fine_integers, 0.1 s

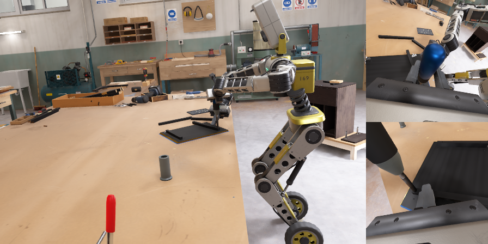R 419 141 37, 36 73 -57, 90 -44 0, 0. L 397 172 180, 18 -86 -47, -98 -22 3, 34. Base. Camera 316 1847 521, 15 -95 -26, -99 -13 -8
41852,14092,3716,-20563,-12821,-10712,0,39731,17164,18036,17616,-13867,10284,3414,0,0,0

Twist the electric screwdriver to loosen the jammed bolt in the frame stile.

41688,13650,1666,-21042,-12922,-10258,0,39478,16727,18934,17958,-14481,10493,2456,-8,12,3
